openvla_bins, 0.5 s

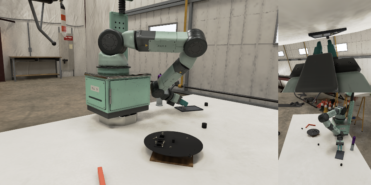R 271 67 1221, 77 38 51, -49 -17 86, 22. Camera 1091, 2 -98 -19

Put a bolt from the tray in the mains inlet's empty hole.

128 133 129 129 124 127 22
